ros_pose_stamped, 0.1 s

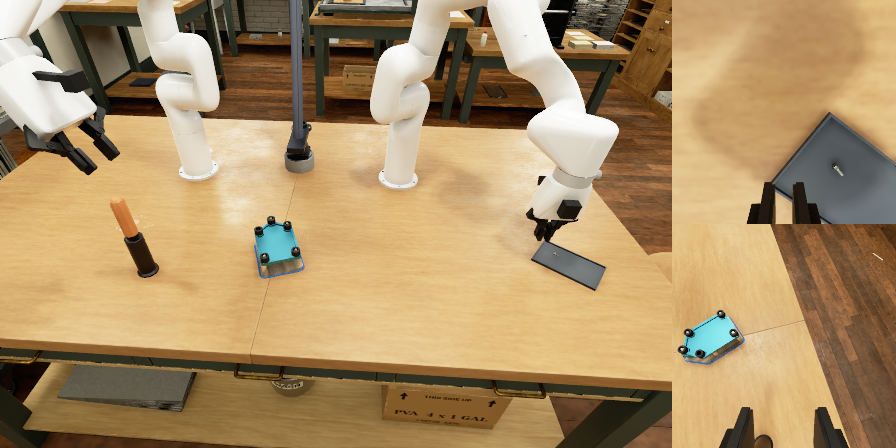R 576 -242 1120, 15 55 -82, 96 -26 0, 40. L 380 657 839, -2 0 -100, 3 100 0, 11. Camera 1093 190 1427, -76 -5 -64, -7 100 1
right_pose: {position: {x: 0.5759, y: -0.2420, z: 1.1204}, orientation: {x: -0.758, y: -0.578, z: -0.239, w: 0.184}}
right_gripper: {position: 0.0404}
left_pose: {position: {x: 0.3798, y: 0.6570, z: 0.8391}, orientation: {x: -0.014, y: -1.000, z: 0.001, w: 0.009}}
left_gripper: {position: 0.0115}

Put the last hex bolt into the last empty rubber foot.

left_pose: {position: {x: 0.3756, y: 0.6800, z: 0.8261}, orientation: {x: 0.162, y: -0.987, z: 0.002, w: 0.009}}
